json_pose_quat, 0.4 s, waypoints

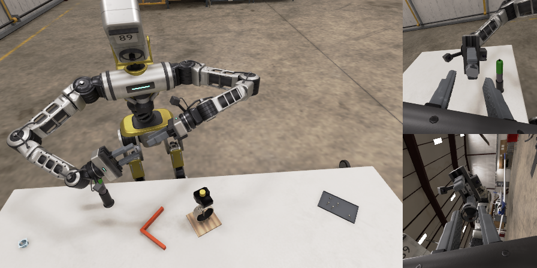R 427 -78 381, -1 95 31, 19 31 -93, 26. L 430 -9 412, 0 -94 -34, -90 15 -41, 43. Base. Camera 1045 -23 944, -72 22 -65, 31 95 -3
{"right": {"position": [0.427, -0.078, 0.381], "rotation": [0.806, -0.584, -0.059, -0.074], "gripper": 0.026}, "left": {"position": [0.430, -0.009, 0.412], "rotation": [0.303, 0.436, -0.693, 0.487], "gripper": 0.043}, "base": [0.000, 0.000, 0.000]}

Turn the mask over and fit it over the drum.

{"right": {"position": [0.427, -0.074, 0.385], "rotation": [0.815, -0.572, -0.055, -0.074], "gripper": 0.000}, "left": {"position": [0.430, -0.009, 0.413], "rotation": [0.301, 0.438, -0.694, 0.485]}}
